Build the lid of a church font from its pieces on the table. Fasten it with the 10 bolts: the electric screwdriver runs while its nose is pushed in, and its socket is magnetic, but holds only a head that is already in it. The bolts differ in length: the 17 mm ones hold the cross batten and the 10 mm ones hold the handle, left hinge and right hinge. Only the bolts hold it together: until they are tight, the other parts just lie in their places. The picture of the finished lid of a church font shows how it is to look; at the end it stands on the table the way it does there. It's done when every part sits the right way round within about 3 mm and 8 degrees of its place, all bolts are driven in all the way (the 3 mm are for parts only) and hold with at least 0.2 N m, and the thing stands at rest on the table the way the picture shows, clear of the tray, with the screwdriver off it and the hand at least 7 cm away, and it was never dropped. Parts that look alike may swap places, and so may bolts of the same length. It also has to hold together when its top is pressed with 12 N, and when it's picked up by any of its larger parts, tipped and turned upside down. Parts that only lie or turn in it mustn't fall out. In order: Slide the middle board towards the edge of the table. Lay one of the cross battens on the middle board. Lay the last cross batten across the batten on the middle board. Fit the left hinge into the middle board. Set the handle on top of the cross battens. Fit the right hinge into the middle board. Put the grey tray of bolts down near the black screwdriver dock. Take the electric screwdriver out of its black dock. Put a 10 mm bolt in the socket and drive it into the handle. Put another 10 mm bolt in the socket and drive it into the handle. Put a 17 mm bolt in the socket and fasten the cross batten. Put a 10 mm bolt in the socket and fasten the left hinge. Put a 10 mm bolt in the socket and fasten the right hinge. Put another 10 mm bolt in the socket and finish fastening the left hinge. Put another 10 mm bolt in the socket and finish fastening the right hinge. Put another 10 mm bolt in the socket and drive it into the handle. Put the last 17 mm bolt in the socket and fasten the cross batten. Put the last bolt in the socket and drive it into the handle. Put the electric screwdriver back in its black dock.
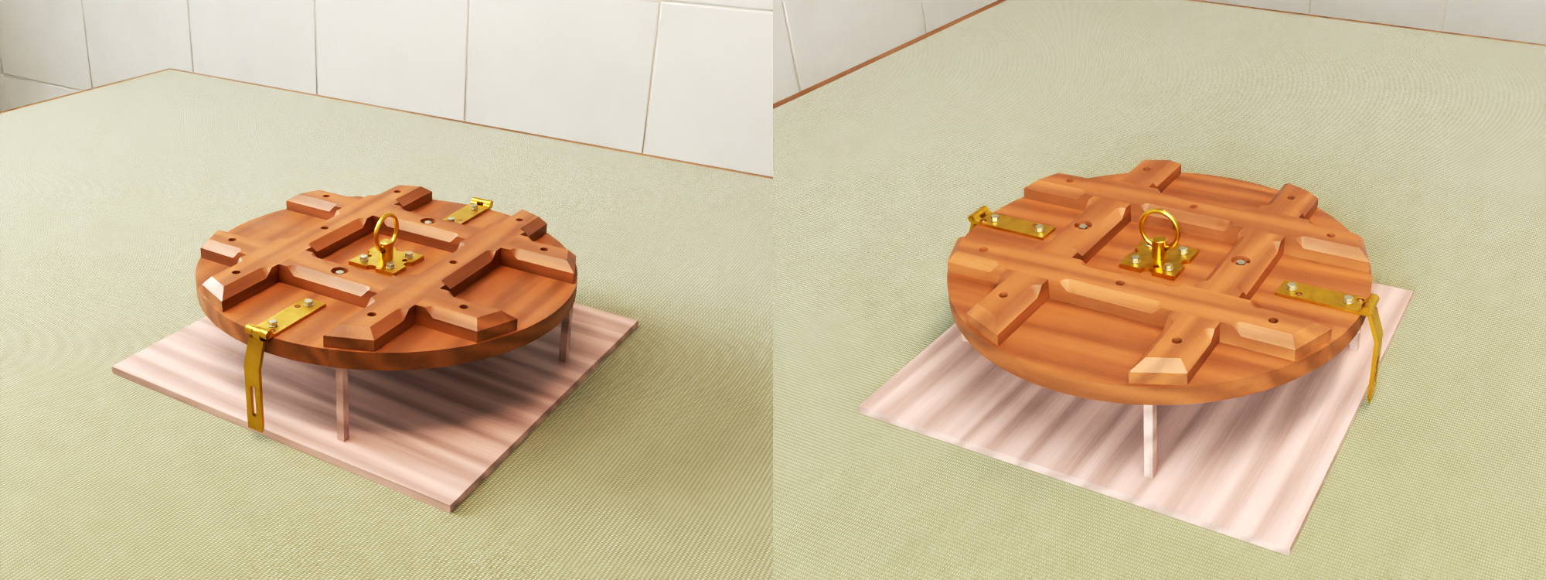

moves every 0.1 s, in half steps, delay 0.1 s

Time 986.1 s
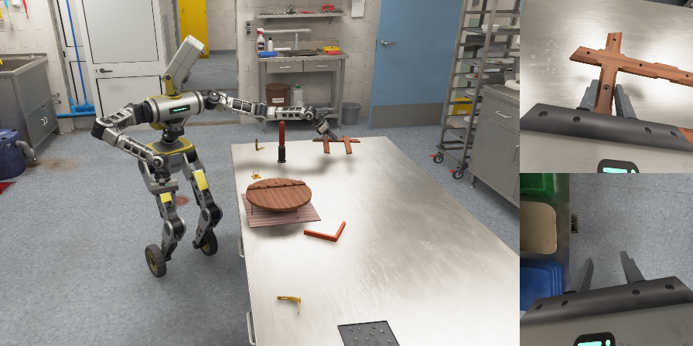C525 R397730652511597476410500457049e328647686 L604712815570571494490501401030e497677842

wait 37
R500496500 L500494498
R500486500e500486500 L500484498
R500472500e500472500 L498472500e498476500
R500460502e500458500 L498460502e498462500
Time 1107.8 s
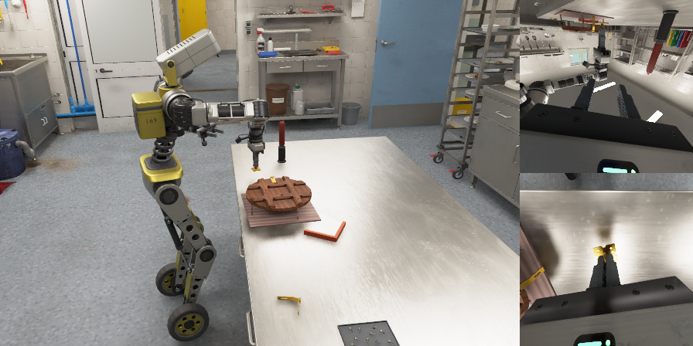C525 R491714737500600500466500594003e496625674 L441694797570493429570484570040e348677794

R500482500
R500494500
hold
hold
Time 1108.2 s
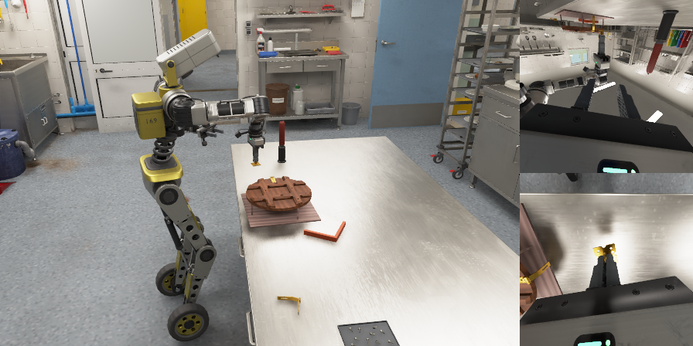C525 R491709737499600500466500594003e497622673 L441693797570493429570484570040e348677794

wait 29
E490498
E465492
E432485
E401478
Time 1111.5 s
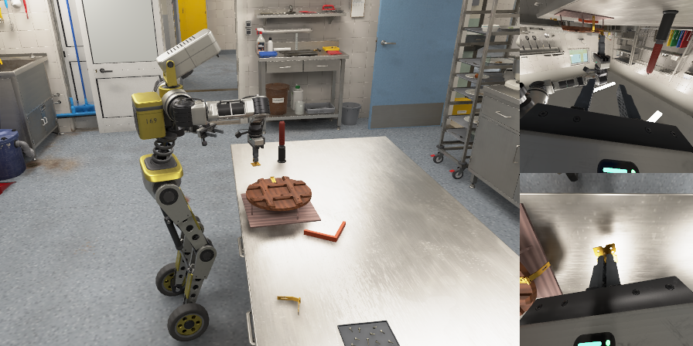C525 R491709737499600500466500594003e497622673 L441694797570493429570484570040e348677794

E384474
E384473
E403477
E436485
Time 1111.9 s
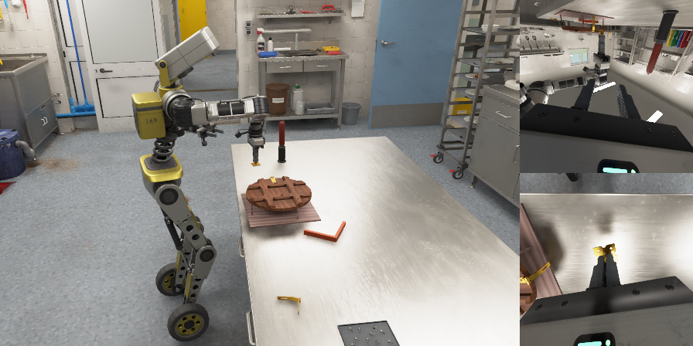C525 R491709737499600500466500594003e497622673 L441694797570493429570484570040e348677794

hold
hold
hold
hold
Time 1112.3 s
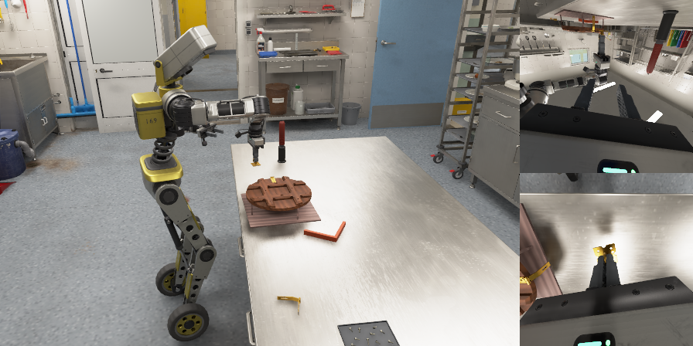C525 R491709737499600500466500594003e497622673 L441693797570493429570484570040e348677794

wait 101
R500496496502502499500
R505490485502510499500
R513482467500522500500
R520470443498538501500e509470445
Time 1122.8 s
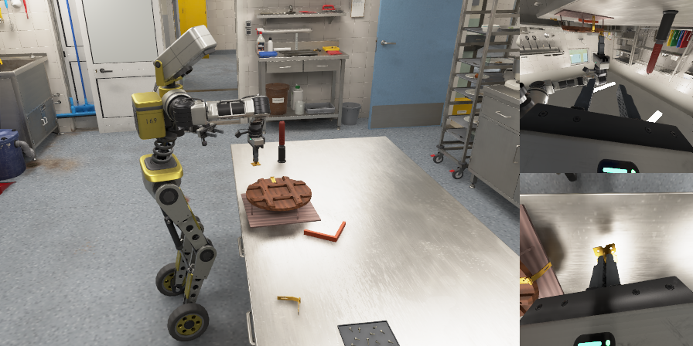C525 R491708736500600501469499595003e497621671 L441694797570493429570484570040e348677794

R526464423500550500500
R529468414500556500500
R529478409498558501500e499474415
R529484409498558501500
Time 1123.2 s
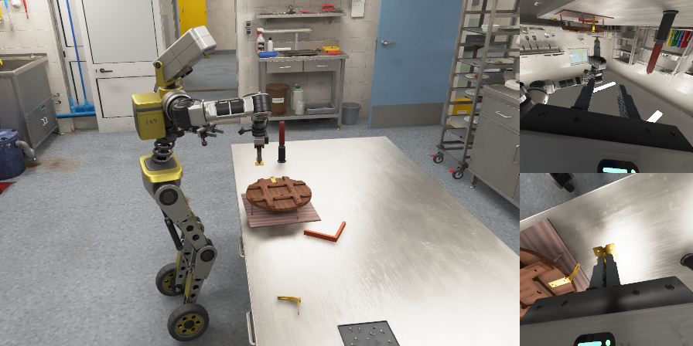C525 R497701719500600501508499600003e498613651 L441693797570493429570484570040e348677794

R531488408500560500500
R530490407500560500500
R530490407500558500500e478490416
R532492410498558501500
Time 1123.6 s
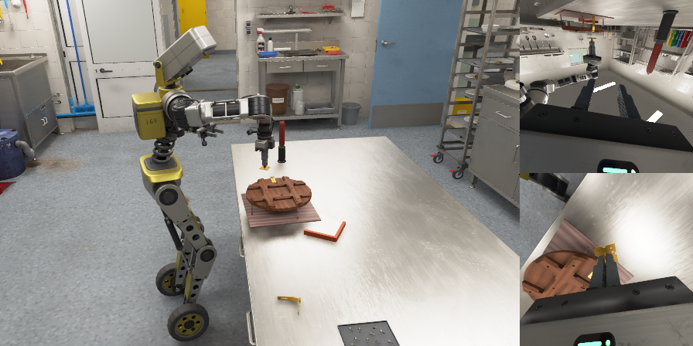C525 R503699701500600501546499589003e496612636 L441694797570493429570484570040e348677794

R532494412500558500500e468516418
R532496410500558500500
R533496408500558500500
R533496408497558499500
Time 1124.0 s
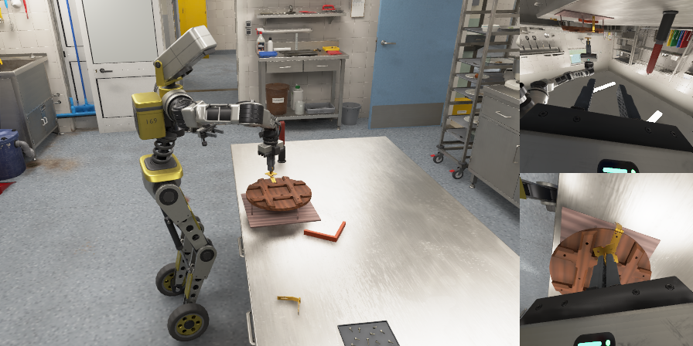C525 R509698681500600501579499561003e489614618 L441694797570493429570484570040e348677794

R529504414498556501500
R524514428500546500500e467524455
R516524448500532500500
R509534473499516498500
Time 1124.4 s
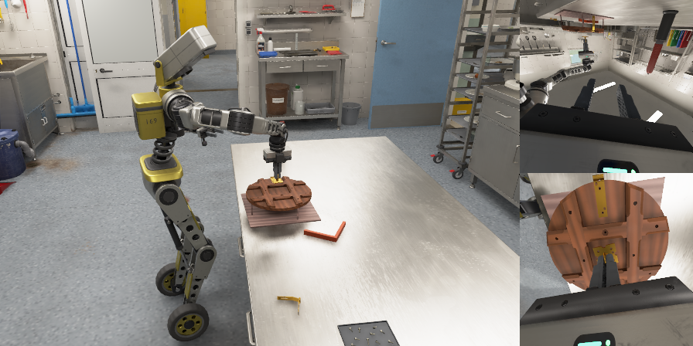C525 R516699662500600500598500522003e480618605 L441693797570493429570484570040e348677794

R503536492499506498500
R500528500
R500516500
R500508500
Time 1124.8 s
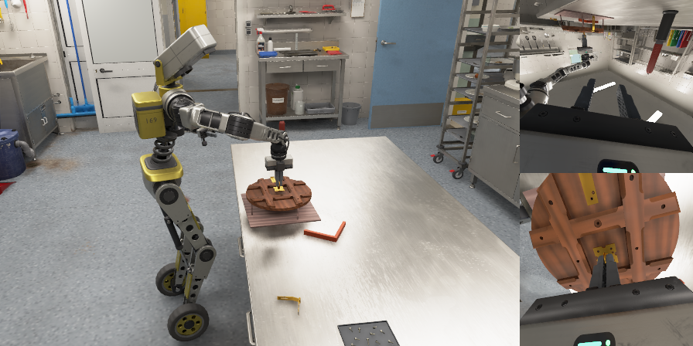C525 R517705660501600500599499517003e480620605 L441694797570493429570484570040e348677794

hold
hold
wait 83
R501502502
R499504503
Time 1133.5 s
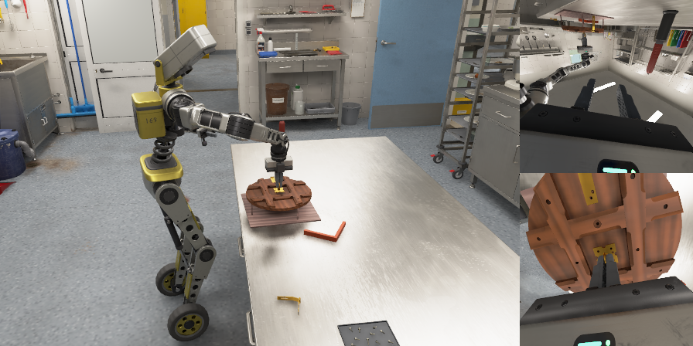C525 R517706660501600500598499517003e480620605 L441693797570493429570484570040e348677794

R498506501503500501500
R497506499
R500506500
R500506500
